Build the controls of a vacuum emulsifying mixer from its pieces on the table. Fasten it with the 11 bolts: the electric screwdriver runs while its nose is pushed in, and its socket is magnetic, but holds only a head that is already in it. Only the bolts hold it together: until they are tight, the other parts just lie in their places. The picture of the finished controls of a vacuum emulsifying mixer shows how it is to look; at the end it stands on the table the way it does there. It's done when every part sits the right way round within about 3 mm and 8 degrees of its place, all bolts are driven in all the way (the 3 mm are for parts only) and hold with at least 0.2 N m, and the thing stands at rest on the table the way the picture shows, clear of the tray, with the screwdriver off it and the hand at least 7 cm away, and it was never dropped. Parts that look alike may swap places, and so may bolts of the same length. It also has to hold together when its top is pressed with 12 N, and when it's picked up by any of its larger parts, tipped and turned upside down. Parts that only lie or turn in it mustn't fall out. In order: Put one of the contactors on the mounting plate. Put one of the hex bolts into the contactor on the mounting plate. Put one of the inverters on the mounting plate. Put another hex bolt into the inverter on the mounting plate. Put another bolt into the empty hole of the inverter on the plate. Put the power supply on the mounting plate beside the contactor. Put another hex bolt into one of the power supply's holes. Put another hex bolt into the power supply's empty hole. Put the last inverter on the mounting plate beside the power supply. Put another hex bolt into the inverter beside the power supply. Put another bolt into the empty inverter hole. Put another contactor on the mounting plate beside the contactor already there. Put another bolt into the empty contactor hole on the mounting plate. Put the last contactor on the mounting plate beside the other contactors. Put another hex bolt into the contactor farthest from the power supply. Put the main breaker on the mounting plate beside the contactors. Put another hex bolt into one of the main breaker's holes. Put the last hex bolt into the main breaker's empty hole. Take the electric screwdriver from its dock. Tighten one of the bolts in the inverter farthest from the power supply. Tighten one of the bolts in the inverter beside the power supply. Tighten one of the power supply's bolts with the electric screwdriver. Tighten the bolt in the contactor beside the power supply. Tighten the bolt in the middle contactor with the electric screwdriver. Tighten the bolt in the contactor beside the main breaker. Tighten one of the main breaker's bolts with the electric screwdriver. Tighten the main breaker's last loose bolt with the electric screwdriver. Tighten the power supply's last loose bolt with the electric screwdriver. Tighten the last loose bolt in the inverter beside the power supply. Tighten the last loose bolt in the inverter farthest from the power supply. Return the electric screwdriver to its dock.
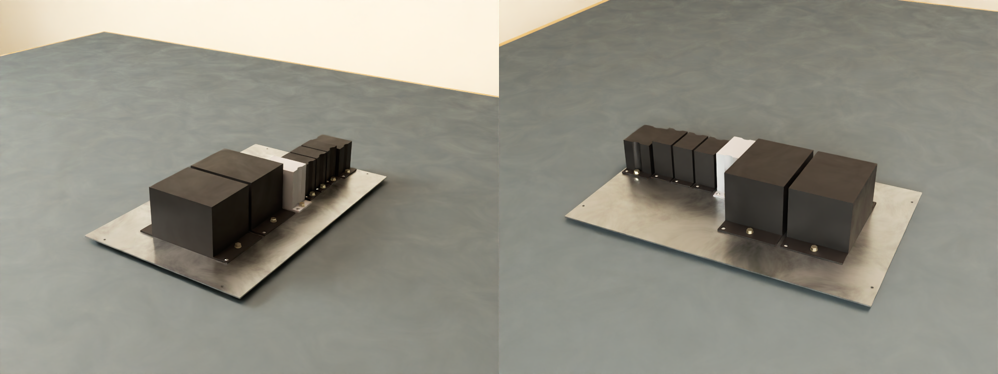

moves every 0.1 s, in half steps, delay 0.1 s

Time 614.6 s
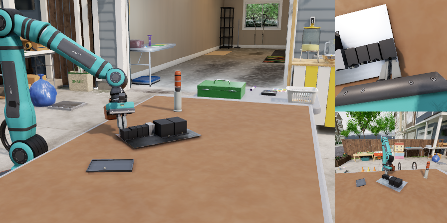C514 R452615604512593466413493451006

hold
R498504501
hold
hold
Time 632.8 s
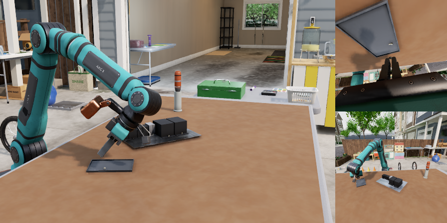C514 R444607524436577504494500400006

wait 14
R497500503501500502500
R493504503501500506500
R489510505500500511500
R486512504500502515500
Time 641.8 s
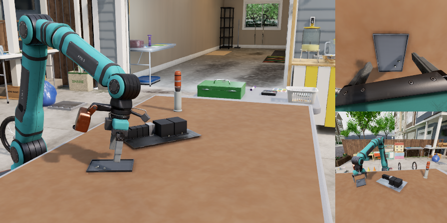C514 R455609529483598496526500404110

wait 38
R498496501
R498488501497500503500
R496478500497500508500
R494474501496502515500
R488476499494504522500
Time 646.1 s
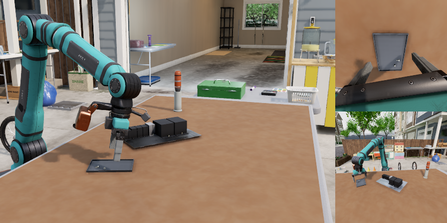C514 R454607529479598494526500403110

R482478495492504527500
R474478492492504532460
R469478489492504536460
R468478488491506539460
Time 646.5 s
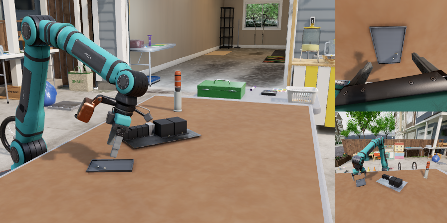C514 R451604528464593491524500403091

R473488488492506536460
R474500492493506534460
R479508496495504528472
R484514498495502524500
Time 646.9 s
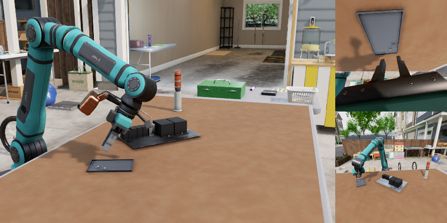C514 R446602525444582488520500402015

R487518499
R488520499
R492514501
R495506502
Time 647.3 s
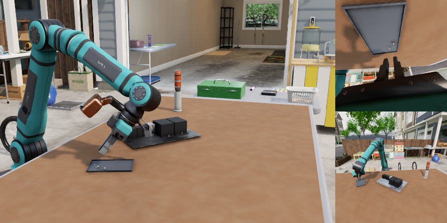C514 R444606525437577487520500402014

R499500503
hold
hold
hold
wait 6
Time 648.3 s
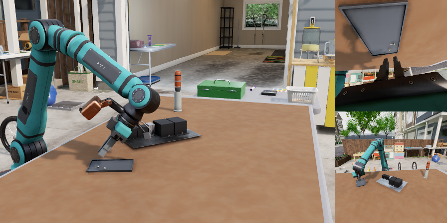C514 R444607525437577487520500402014

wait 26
R496500502499500503500
R492506501497500508500
R490510502497500512500
R489512500496500517500
R489512500497500519500
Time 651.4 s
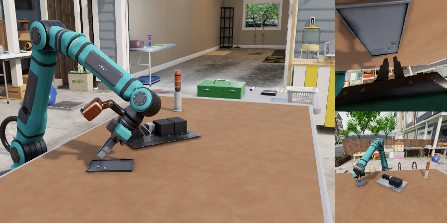C514 R442609525431571486520500402014

R488512499495500519500
R489512500495500519500
R489514500495498519500
R492514501497498519500
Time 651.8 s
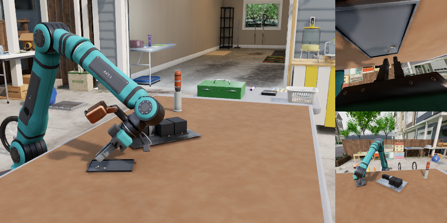C514 R441612524424563484520500402014

R495512502497500514500
R498512501498500510500
R499512503
R499510503
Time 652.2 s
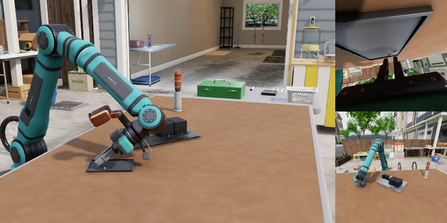C514 R440614524420557483520500402014

R499508503
hold
R499502503
hold
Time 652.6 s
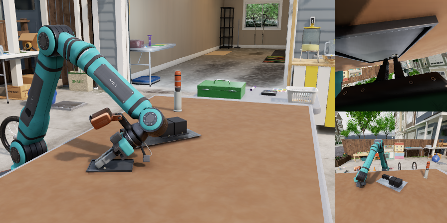C514 R440616524420557483521500402014

hold
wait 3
R498496501500500500486
hold
hold
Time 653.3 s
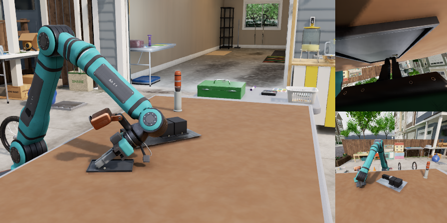C514 R440616524420557483521500402006

R501498502
hold
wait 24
R497492503
R497476503
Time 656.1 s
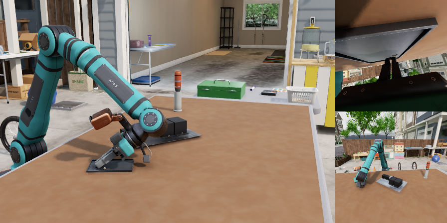C514 R440616524420557483521500402006

R496460506499496498500
R493450514500488496500
R489450520499478494500
R485460526501468493500
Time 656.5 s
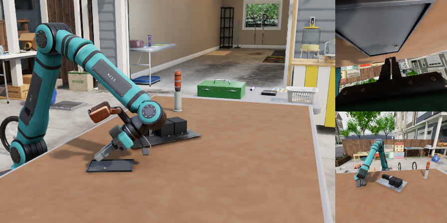C514 R439609526422559478527500404006

R485470526502460490500
R487480525504458489500
R489486525506456489500
R490490522507456490500
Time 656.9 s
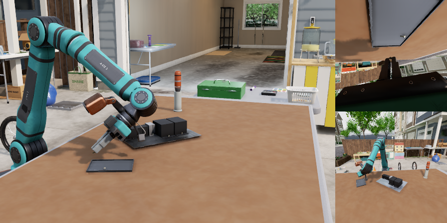C514 R437605530433564461550500414006

R489492520507456490500
R490494522507456490500
R491494524507456490500
R492496526507456490500
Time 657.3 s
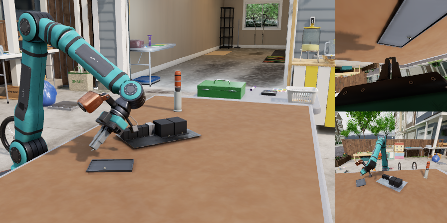C514 R435604534452570447574500433006

R492496526509456490500
R490498526509456492500
R490496526510456493500
R490498526510456493500
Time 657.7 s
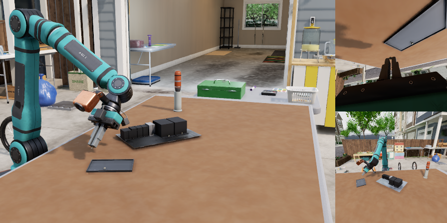C514 R434604539471575441590500456006

R492498526511456495500
R492498527511456495500
R492498527511456495500
R491498530511456495500
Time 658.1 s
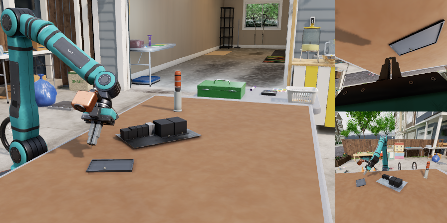C514 R432604543489580440599500483006

R489498529512456497500
R489500531513456499500
R489500531511456500500
R492500532511456500500
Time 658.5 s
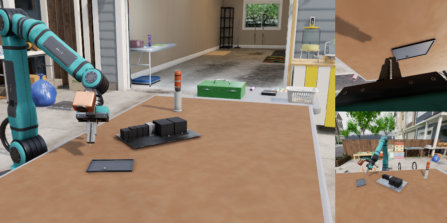C514 R431605548504583445600500507006

R491498530511456500500
R489500531512456501500
R490498533512456503500
R490498533511456504500
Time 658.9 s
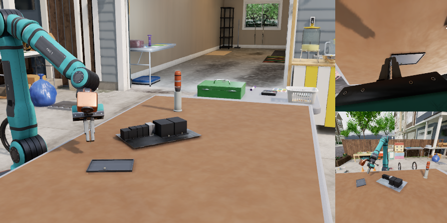C514 R429605553517587454594500534006

R490498533511456504500
R490500533511456504500
R488500533511456506500
R489500535510456507500
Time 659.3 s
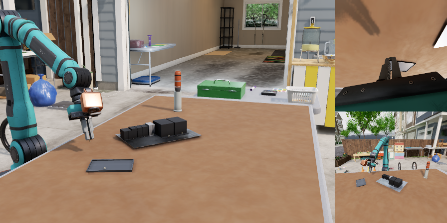C514 R428605560526591467579500562006

R489500535510456507500
R491500534508456508500
R491500534508456509500
R491498534508456509500
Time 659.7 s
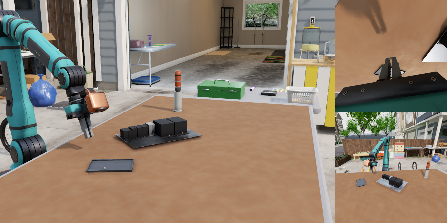C514 R426605565528593477561501579006

R491498534508458509500
R489498535507458510500
R489498535505456511500
R489500535505456511500
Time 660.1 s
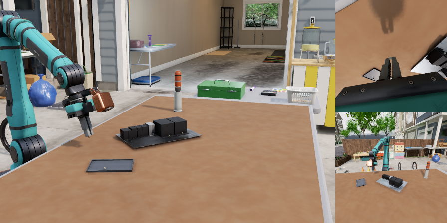C514 R425606572526596489538501593006

R491500534505456511500
R491500534505456511500
R493498534503456512500
R493498534501456513500
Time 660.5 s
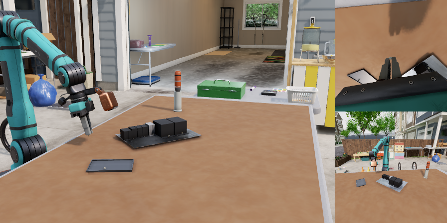C514 R423606578522598497510500599006

R492498532500458511500
R491498530500458511500
R494498531500458511500
R497498532499456512500
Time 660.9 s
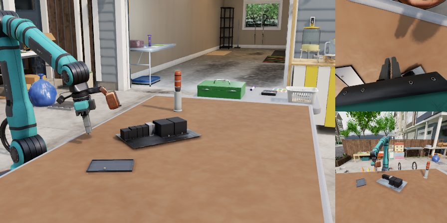C514 R422606583514599502483501599006

R497498532499456512500
R496498530497456512500
R496500530496456511500
R499500527496456511500
